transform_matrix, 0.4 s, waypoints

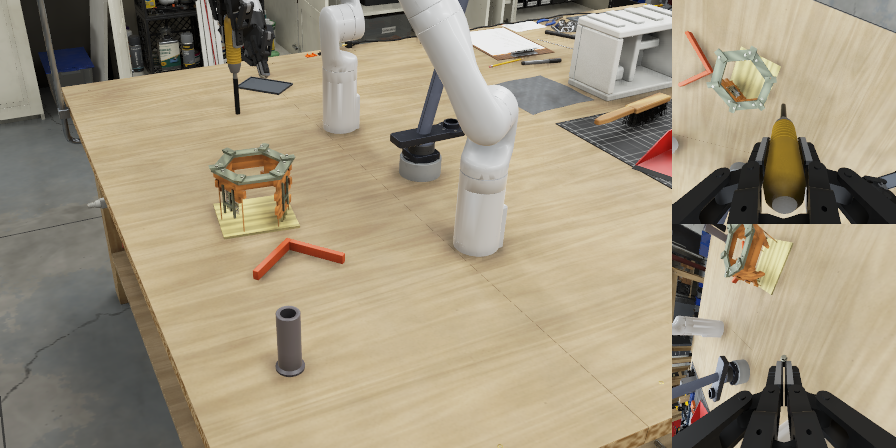R 272 -328 200, 4 72 -69, 34 -66 -67, 1. L 419 -84 371, 0 -1 -100, 30 -96 1, 30. Camera 864 1395 827, -36 -78 -51, -91 42 0
right matrix: 0.939 0.341 0.039 0.272 0.209 -0.659 0.723 -0.328 0.272 -0.671 -0.690 0.200; gripper: 0.001
left matrix: 0.955 0.296 0.004 0.419 0.296 -0.955 -0.007 -0.084 0.002 0.008 -1.000 0.371; gripper: 0.030

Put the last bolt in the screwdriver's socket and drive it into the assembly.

right matrix: 0.712 0.702 0.020 0.319 0.410 -0.439 0.800 -0.272 0.570 -0.561 -0.600 0.187; gripper: 0.000
left matrix: 0.955 0.295 -0.004 0.419 0.295 -0.955 -0.003 -0.083 -0.004 0.002 -1.000 0.372; gripper: 0.000
